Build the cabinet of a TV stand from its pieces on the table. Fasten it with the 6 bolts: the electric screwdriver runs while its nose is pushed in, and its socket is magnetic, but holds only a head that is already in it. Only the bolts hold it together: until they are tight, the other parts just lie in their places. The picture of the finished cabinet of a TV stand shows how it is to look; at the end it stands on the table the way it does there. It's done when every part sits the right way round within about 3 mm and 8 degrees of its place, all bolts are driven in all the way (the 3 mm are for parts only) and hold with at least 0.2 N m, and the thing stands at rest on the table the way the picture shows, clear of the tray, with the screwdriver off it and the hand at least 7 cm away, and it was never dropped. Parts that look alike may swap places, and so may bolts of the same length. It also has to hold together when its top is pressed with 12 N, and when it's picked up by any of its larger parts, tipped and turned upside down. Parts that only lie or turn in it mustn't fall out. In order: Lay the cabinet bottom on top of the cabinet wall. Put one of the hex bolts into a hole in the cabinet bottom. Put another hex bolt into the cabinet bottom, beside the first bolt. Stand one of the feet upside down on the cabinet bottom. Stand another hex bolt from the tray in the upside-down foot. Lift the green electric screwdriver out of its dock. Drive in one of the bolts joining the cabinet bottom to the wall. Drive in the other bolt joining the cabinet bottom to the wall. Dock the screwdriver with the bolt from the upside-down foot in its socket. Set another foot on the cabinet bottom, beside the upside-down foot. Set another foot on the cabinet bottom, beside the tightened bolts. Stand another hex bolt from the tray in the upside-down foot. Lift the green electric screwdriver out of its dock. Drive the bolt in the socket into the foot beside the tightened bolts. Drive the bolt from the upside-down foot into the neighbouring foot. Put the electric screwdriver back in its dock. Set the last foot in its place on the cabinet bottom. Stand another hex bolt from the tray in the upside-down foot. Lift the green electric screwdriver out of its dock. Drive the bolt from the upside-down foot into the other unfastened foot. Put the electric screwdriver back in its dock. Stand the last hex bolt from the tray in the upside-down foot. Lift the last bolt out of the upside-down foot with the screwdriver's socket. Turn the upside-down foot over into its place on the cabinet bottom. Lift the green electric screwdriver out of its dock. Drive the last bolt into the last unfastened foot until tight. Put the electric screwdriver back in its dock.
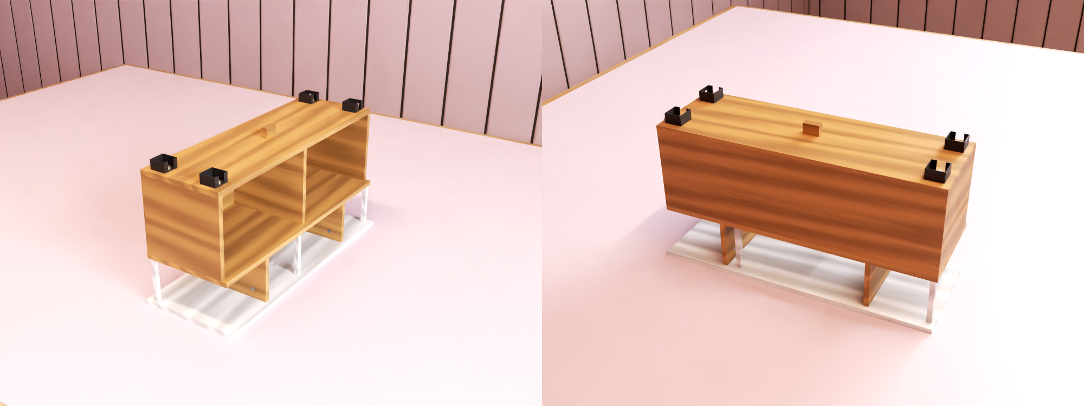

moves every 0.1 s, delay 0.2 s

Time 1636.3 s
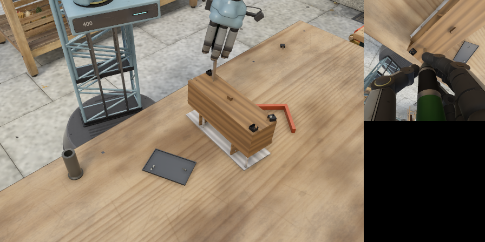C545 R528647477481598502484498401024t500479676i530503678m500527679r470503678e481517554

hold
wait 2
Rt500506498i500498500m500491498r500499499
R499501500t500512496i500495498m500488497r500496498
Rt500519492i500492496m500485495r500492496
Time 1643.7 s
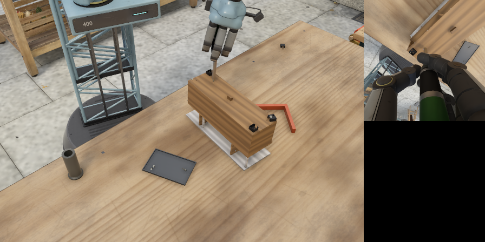C545 R527647477481598502483499401021t500483676i530494673m500528679r470495674e481517554

hold
hold
hold
hold
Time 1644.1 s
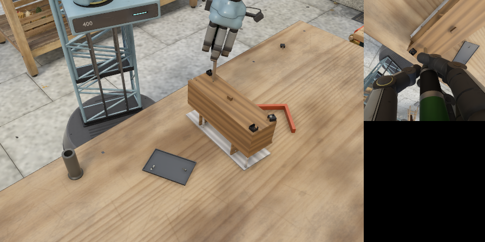C545 R527647477481598502483499401021t500483676i530494673m500528679r470495674e481517554

hold
hold
hold
hold
hold
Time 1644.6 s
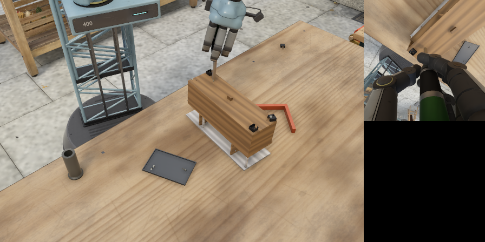C545 R527647477481598502483499401021t500483676i530494673m500528679r470495674e481517554

Rm500477492
hold
Rt500513495
hold
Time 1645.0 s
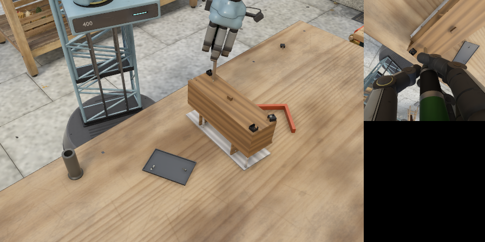C545 R527647477481598502483499401021t500483676i530494673m500528679r470495674e481517554

hold
hold
hold
hold
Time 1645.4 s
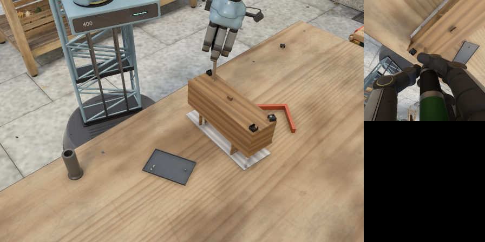C545 R527647477481598502483499401021t500483676i530494673m500528679r470495674e481517554

hold
hold
hold
hold
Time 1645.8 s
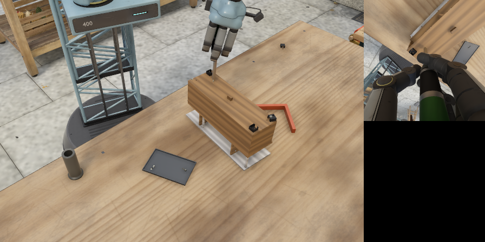C545 R527647477481598502483499401021t500483676i530494673m500528679r470495674e481517554

hold
hold
hold
hold
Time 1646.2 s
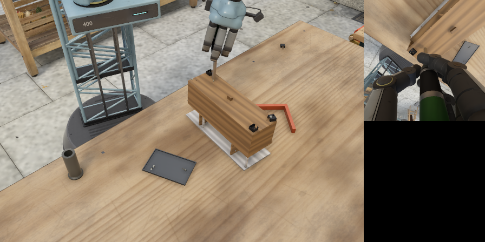C545 R527647477481598502483499401021t500483676i530494673m500528679r470495674e481517554

hold
hold
hold
hold
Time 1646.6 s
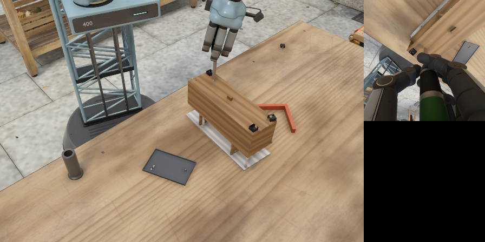C545 R527647477481598502483499401021t500483676i530494673m500528679r470495674e481517554

hold
hold
hold
hold
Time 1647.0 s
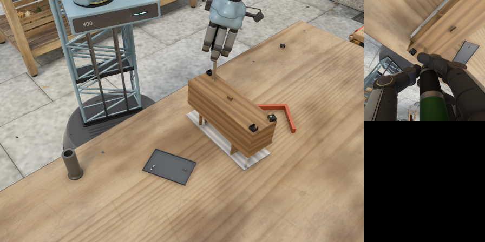C545 R527647477481598502483499401021t500483676i530494673m500528679r470495674e481517554

hold
hold
hold
hold
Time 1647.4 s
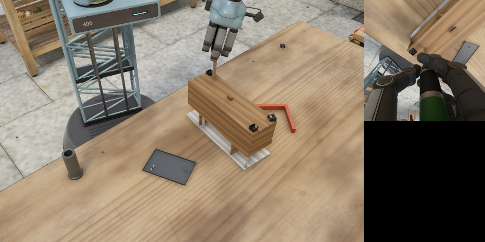C545 R527647477481598502483499401021t500483676i530494673m500528679r470495674e481517554

hold
hold
hold
hold
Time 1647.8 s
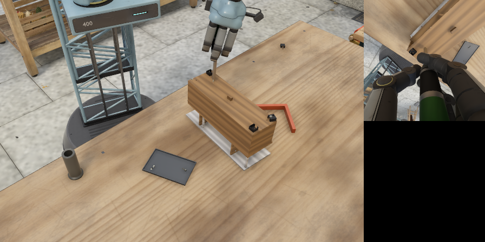C545 R527647477481598502483499401021t500483676i530494673m500528679r470495674e481517554

hold
hold
hold
hold
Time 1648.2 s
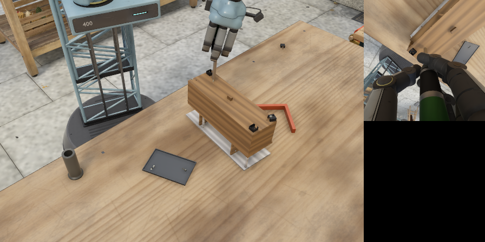C545 R527647477481598502483499401021t500483676i530494673m500528679r470495674e481517554

hold
hold
hold
hold
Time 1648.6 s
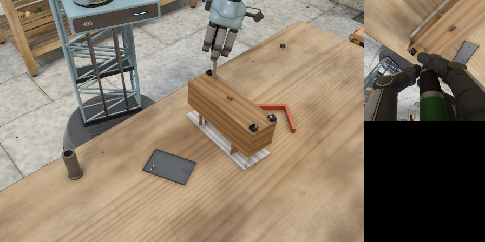C545 R527647477481598502483499401021t500483676i530494673m500528679r470495674e481517554

hold
hold
Rt500512495
hold
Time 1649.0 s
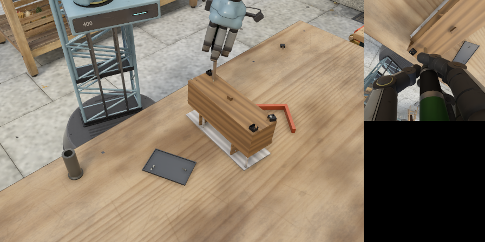C545 R527647477481598502483499401021t500483676i530494673m500528679r470495674e481517554

Rm500477491
hold
hold
hold
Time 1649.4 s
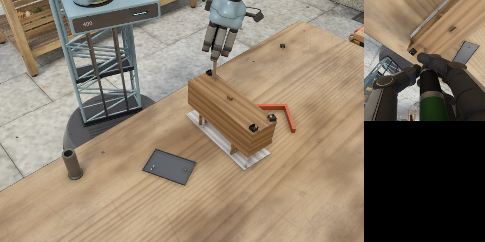C545 R527647477481598502483499401021t500483676i530494673m500528679r470495674e481517554

hold
R500494501
R500488502
R499485507500503499500
R498488513499506499500e492494512
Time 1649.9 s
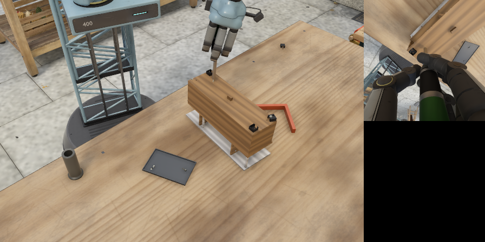C545 R528646478481598502483499401021t500483676i530494673m500528679r470495674e480517555

R498492521497511500500
R498494528496515501500
R497497525497512500500
R497499517499506500500
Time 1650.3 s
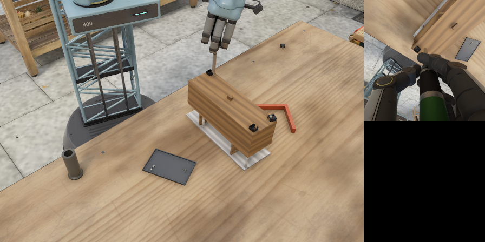C545 R527642482482598502475497403021t500483676i530494673m500528679r470495674e478515559

R498502508500502500500
R500505503
R500505500
hold
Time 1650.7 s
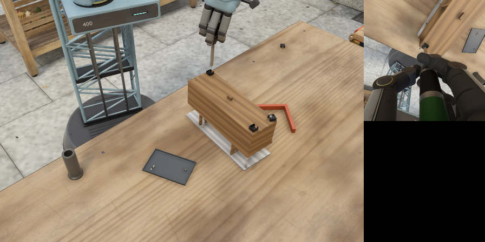C545 R526642490482598501464494407021t500483676i530494673m500528679r470495674e475513564

hold
hold
hold
hold
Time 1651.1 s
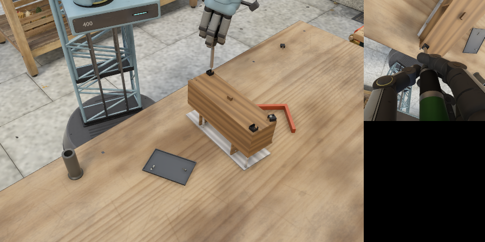C545 R526643490482598501464494407021t500483676i530494673m500528679r470495674e475513564

hold
hold
hold
hold
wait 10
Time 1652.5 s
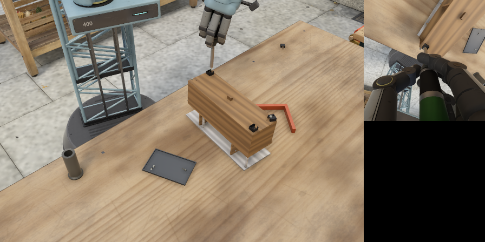C545 R526643490482598501464494407021t500483676i530494673m500528679r470495674e475513564

hold
hold
hold
hold
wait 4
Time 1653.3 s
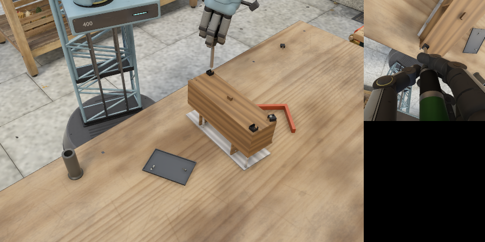C545 R526643490482598501464494407021t500483676i530494673m500528679r470495674e475513564

hold
hold
hold
hold
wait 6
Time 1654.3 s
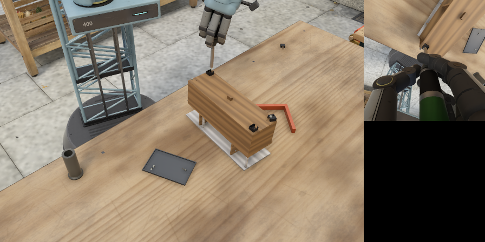C545 R526643490482598501464494407021t500483676i530494673m500528679r470495674e475513564

hold
hold
hold
hold
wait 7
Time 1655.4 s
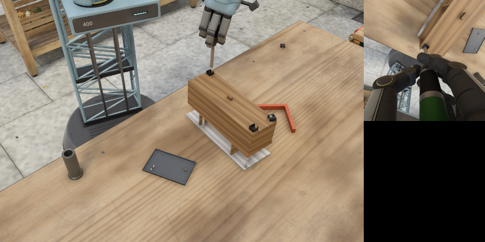C545 R526643490482598501464494407021t500483676i530494673m500528679r470495674e475513564

hold
hold
hold
hold
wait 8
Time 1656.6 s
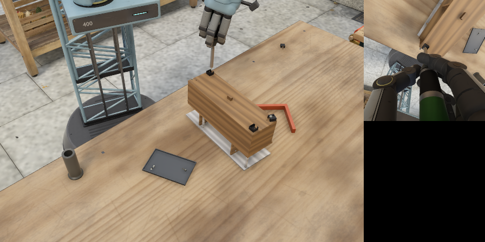C545 R526643490482598501464494407021t500483676i530494673m500528679r470495674e475513564

hold
hold
hold
hold
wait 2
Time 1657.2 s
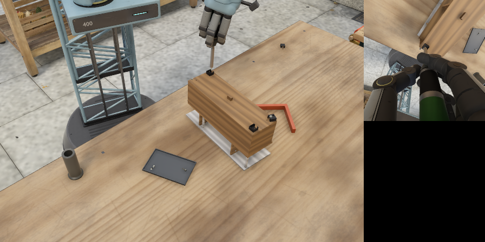C545 R526643490482598501464494407021t500483676i530494673m500528679r470495674e475513564

hold
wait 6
R500500501
R500502501
R500503501
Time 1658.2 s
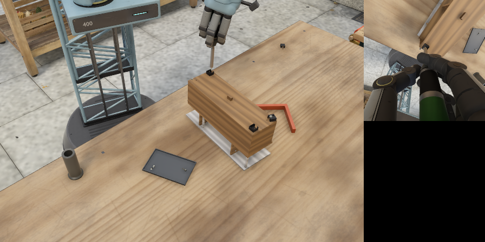C545 R526643490482598501464494407021t500483676i530494673m500528679r470495674e475513564

R500503500
R500503500
R500503500
R500503500
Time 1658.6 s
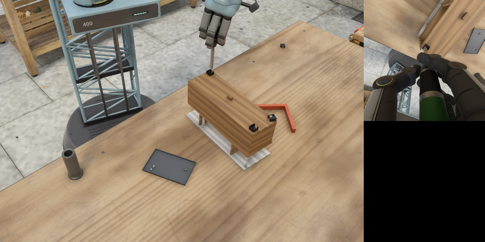C545 R526645490482598501464494407021t500483676i530494673m500528679r470495674e476513563

hold
R500501500
hold
R499501500
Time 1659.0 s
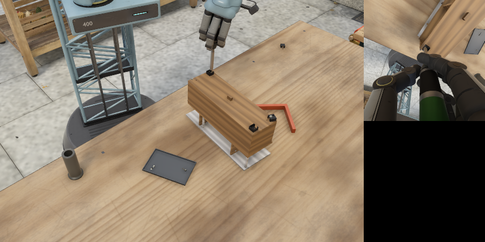C545 R526646490482598501464494407021t500483676i530494673m500528679r470495674e477514563

hold
R499501500
hold
R500501500
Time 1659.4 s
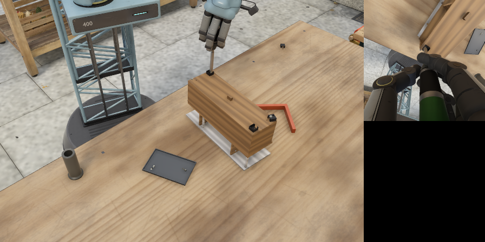C545 R526647490482598501464494407021t500483676i530494673m500528679r470495674e477514563

R500501500
R500501500
R499501500
hold
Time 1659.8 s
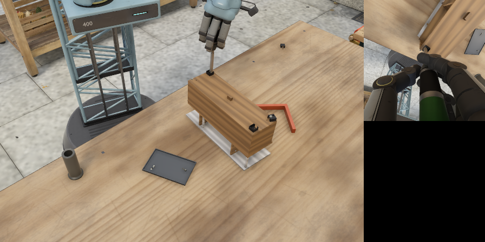C545 R526648490482598501464494407021t500483676i530494673m500528679r470495674e478514563

R499500500
hold
R500500500
hold
hold
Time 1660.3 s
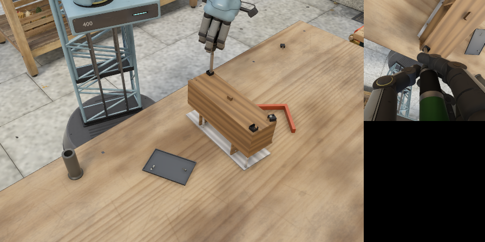C545 R526648490482598501464494407021t500483676i530494673m500528679r470495674e478514563

R500499500
R500500500
hold
hold
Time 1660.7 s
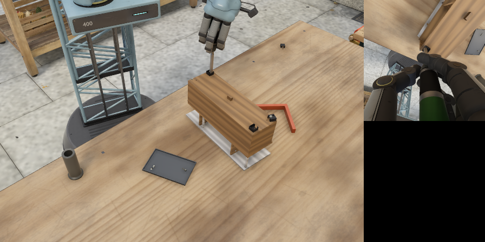C545 R526649490482598501464494407021t500483676i530494673m500528679r470495674e478515563

hold
hold
hold
hold
hold
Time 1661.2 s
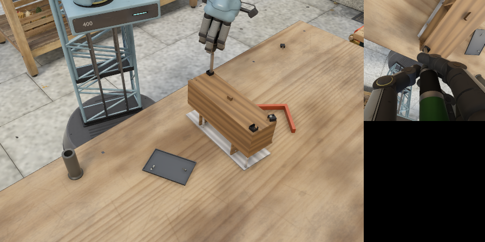C545 R526649490482598501464494407021t500483676i530494673m500528679r470495674e478515563

hold
hold
hold
hold
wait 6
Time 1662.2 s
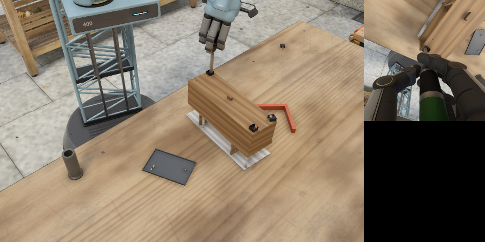C545 R526649490482598501464494407021t500483676i530494673m500528679r470495674e478515563

hold
hold
hold
hold
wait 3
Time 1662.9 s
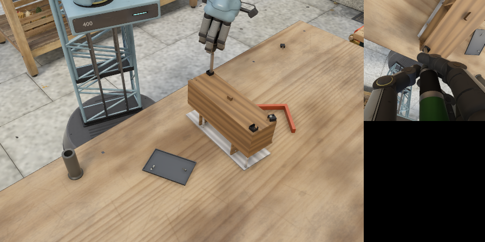C545 R526649490482598501464494407021t500483676i530494673m500528679r470495674e478515563

hold
hold
hold
hold
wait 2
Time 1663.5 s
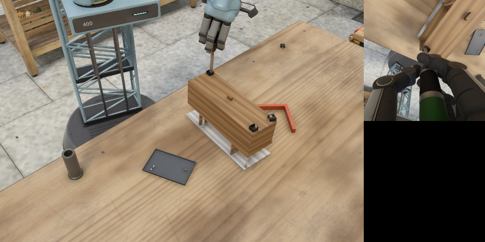C545 R526649490482598501464494407021t500483676i530494673m500528679r470495674e478515563

hold
hold
hold
hold
hold
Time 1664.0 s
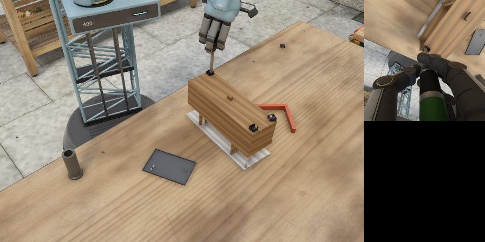C545 R526649490482598501464494407021t500483676i530494673m500528679r470495674e478515563

hold
hold
hold
hold
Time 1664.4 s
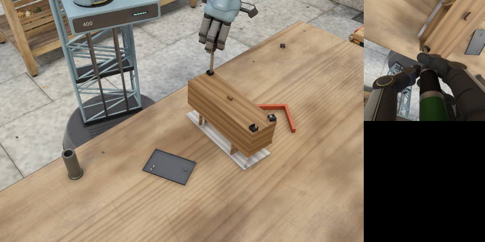C545 R526649490482598501464494407021t500483676i530494673m500528679r470495674e478515563

hold
hold
hold
hold
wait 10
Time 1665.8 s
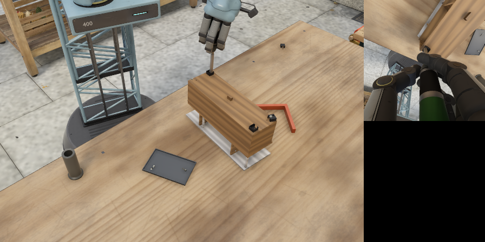C545 R526649490482598501464494407021t500483676i530494673m500528679r470495674e478515563

hold
hold
hold
hold
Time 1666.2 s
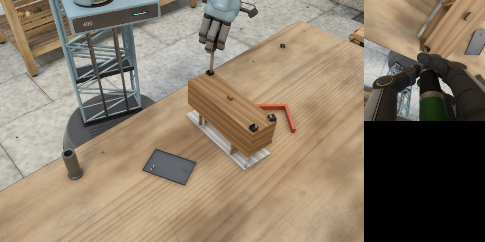C545 R526649490482598501464494407021t500483676i530494673m500528679r470495674e478515563

R500500500
R500501500
R500503500
hold
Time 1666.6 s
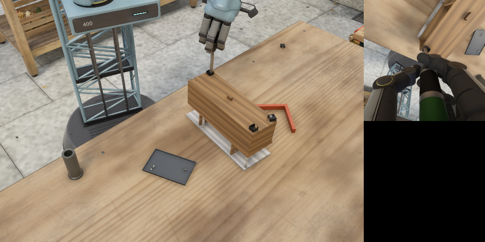C545 R526649490482598501464494407021t500483676i530494673m500528679r470495674e478515563

R500503500
Rm500477492
R499503500
hold
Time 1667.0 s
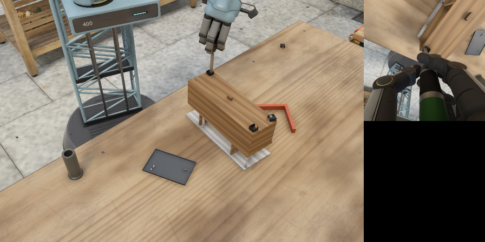C545 R526649490482598501464494407021t500483676i530494673m500528678r470495674e479515563

R500503500
R500503500
hold
R499503500
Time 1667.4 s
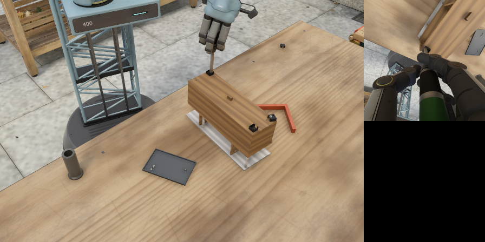C545 R526650490482598501464494407021t500484676i530494673m500528678r470495674e479515563

hold
R500503500
R500503500
hold
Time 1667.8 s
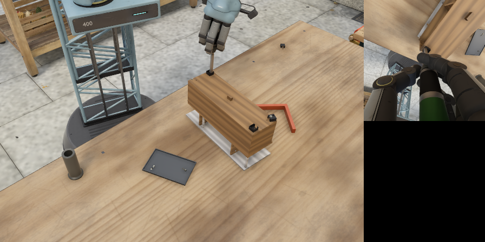C545 R526650490482598501464494407021t500484676i530494673m500528678r470495674e479515563

hold
R499503499
hold
R500503500
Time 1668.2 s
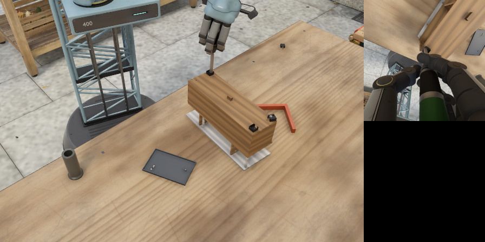C545 R526650490482598501464494407021t500483676i530494673m500527678r470495674e479515563

hold
Re488495480
hold
hold
